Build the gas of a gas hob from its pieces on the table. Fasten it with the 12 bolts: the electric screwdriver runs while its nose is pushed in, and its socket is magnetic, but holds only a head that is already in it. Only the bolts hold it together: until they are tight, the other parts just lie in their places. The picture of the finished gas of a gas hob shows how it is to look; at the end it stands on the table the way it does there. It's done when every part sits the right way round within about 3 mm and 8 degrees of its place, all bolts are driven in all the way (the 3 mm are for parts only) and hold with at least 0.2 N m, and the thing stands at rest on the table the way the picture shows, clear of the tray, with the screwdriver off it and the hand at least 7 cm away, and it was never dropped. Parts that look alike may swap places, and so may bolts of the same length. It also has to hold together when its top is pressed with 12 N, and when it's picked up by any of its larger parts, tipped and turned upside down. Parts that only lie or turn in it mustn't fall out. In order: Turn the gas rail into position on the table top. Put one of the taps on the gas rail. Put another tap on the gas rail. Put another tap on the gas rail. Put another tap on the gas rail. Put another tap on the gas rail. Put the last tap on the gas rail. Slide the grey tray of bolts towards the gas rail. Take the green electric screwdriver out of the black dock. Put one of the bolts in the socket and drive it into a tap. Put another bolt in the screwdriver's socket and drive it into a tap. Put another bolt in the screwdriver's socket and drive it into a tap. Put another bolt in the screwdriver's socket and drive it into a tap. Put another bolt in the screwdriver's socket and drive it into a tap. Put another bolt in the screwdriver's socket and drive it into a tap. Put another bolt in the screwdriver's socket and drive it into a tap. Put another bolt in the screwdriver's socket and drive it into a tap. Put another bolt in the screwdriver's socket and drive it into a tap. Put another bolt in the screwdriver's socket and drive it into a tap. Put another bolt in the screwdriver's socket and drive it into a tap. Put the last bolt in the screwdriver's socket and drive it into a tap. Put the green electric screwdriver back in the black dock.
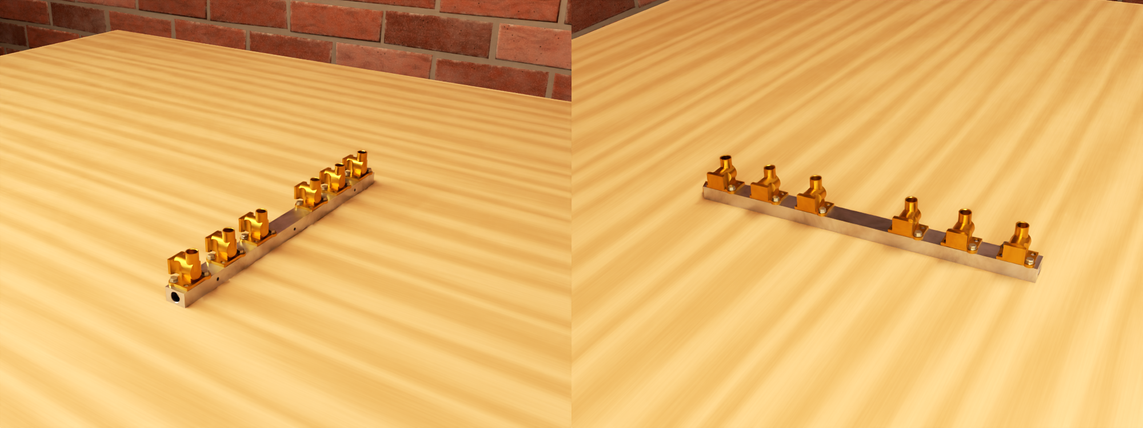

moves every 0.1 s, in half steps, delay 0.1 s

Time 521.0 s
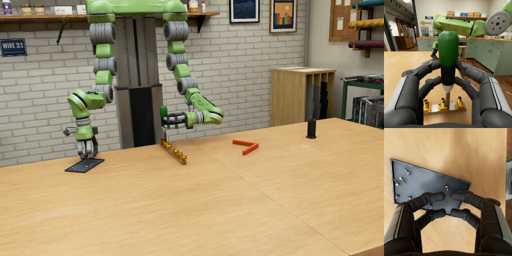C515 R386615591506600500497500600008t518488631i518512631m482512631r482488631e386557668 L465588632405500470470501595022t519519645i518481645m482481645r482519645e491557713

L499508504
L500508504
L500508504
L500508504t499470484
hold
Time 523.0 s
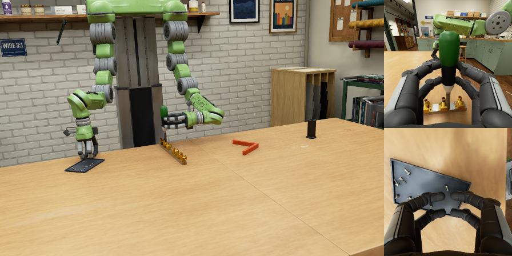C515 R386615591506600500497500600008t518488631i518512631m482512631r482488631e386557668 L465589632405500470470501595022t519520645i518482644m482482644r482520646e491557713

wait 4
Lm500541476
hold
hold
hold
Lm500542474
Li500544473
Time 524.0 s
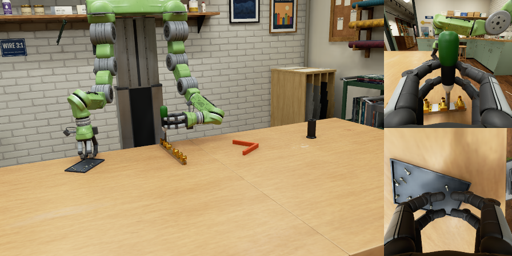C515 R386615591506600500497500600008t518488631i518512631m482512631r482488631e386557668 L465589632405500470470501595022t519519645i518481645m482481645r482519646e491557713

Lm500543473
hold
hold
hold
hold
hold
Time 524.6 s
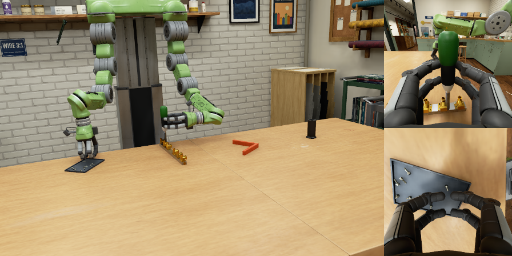C515 R386615591506600500497500600008t518488631i518512631m482512631r482488631e386557668 L465589632405500470470501595022t519519645i518481645m482481645r482519646e491557713

hold
hold
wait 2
L500502504
L500496504
L500494504
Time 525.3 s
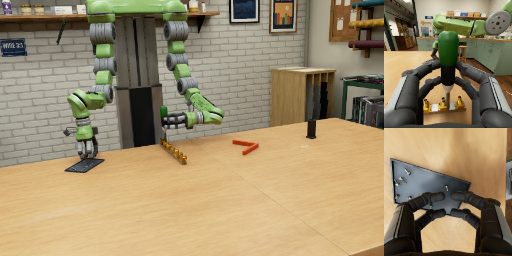C515 R386615591506600500497500600008t518488631i518512631m482512631r482488631e386557668 L465588632405500470470501595022t519519645i518481645m482481645r482519646e491557713

Lt500471485i500542475m500541475r500456472
L501502503t500485494i500523491m500522491r500476490
Lt501500500i500501500m500501500r500500501
Lt500501500i500499500m500499500r500501500
Lt500501500i500499500m500499500r500501500
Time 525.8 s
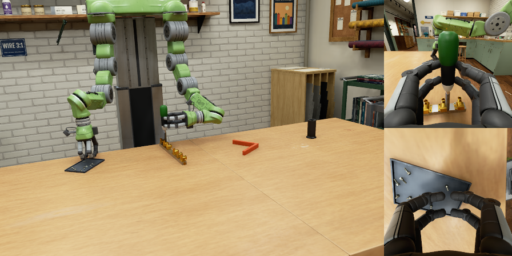C515 R386615591506600500497500600008t518488631i518512631m482512631r482488631e386557668 L465588632405501470470501595024t519520645i518480646m482480646r482520646e491557713

Lt500501499i500499499m500499499r500501499
Lt500502500i500498500m500498500r500502500
Lt500502500
Li500499500m500499500r500501500
Li500498500m500497500r500502500
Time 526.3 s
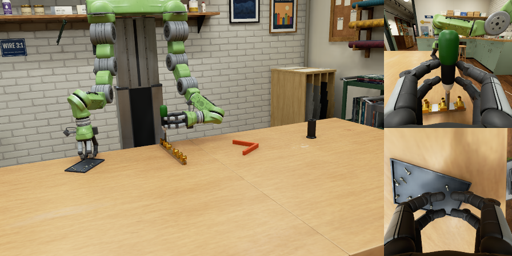C515 R386615591506600500497500600008t518488631i518512631m482512631r482488631e386557668 L465588632405501470470501595030t519523645i518477646m482477646r482523646e491557713

Lt500502501i500497500r500503500
hold
Lt500502501m500498500
hold
hold
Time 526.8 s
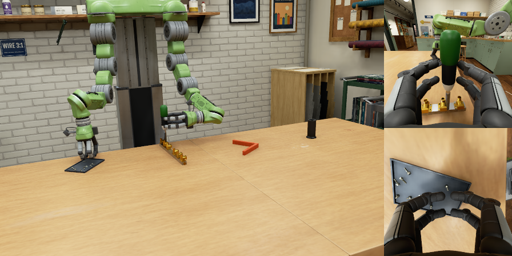C515 R386615591506600500497500600008t518488631i518512631m482512631r482488631e386557668 L465588632405501470470501595035t519525646i518474646m482474646r482526646e491557713

Lt500501500
hold
hold
hold
hold
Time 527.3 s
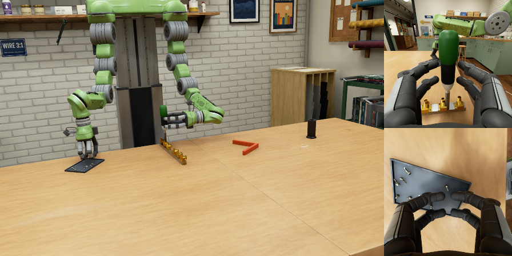C515 R386615591506600500497500600008t518488631i518512631m482512631r482488631e386557668 L465588632405501470470501595036t519526646i518474646m482474646r482526646e491557713

hold
hold
hold
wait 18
L499498504499494502500
L500498504499488502500
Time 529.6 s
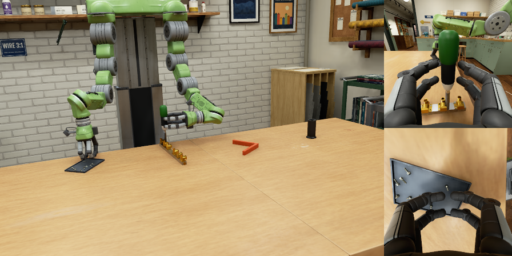C515 R386615591506600500497500600008t518488631i518512631m482512631r482488631e386557668 L465588632405501470470501595036t519526646i518474646m482474646r482526646e491557714

L502498507499482502500
L502496507499480502500
L500496506500480504500
L500496504500484504500
L500498504499490502500
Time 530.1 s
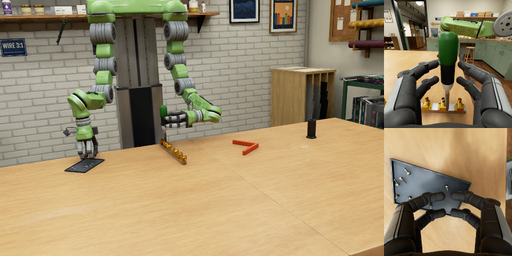C515 R386615591506600500497500600008t518488631i518512631m482512631r482488631e386557668 L465587632410499457457500590037t519526646i518474646m482473646r482526646e486559722

hold
hold
hold
hold
hold
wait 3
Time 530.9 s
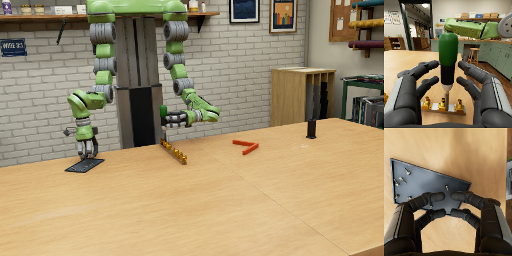C515 R386615591506600500497500600008t518488631i518512631m482512631r482488631e386557668 L465587633412498453453500588037t519526646i518474646m482473646r482526646e485559725

hold
L499500502
Lt500497500i500502500m500502500r500497500
Lt500496500i500504500m500504500r500496500
Lt500496500r500496500
Lt500496500i500504500m500504500r500496500
Lt500496500i500504500m500504500r500496500
Li500504500m500504500
Lt499493498i500510497m500510497r500490497
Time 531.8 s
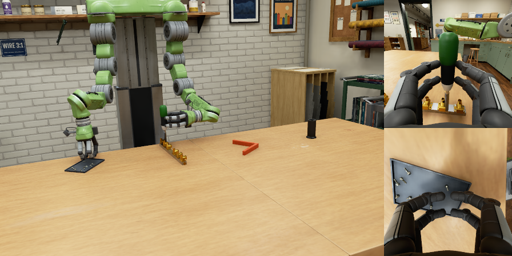C515 R386615591506600500497500600008t518488631i518512631m482512631r482488631e386557668 L465587633412498453453500588027t519521647i518478647m482478647r482521647e485559725

Lt499480491i500529487m500529487r500472487
Lt500469483i500542474m500542474r500458474
L499500502t500467481i500544472m500544472r500455471
hold
hold
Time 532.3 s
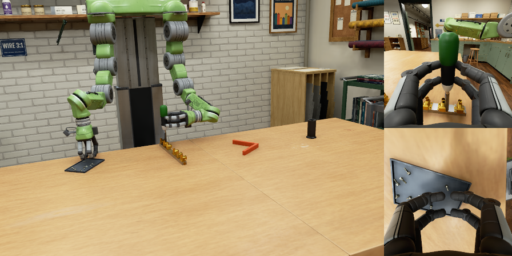C515 R386615591506600500497500600008t518488631i518512631m482512631r482488631e386557668 L465587633412498453453500588022t518519646i518481645m482481645r482519646e485559725

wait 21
Li499543474
Lm499543474
hold
L499500504
L496500511493500497500i499543474
L491500518483500493500i499543474r499456471
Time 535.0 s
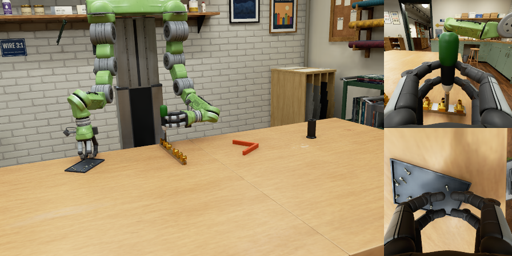C515 R386615591506600500497500600008t518488631i518512631m482512631r482488631e386557668 L465587633412498453453500588022t518519645i518481645m482480645r482518645e485560725

L488500525476500489500
L486502531473500487500m499543474r499456471
L487504534470500488500i499543474m499543474
L488506530470500488500i499543474m499543474r499456471
L491504524478500491500i499543474m499544474
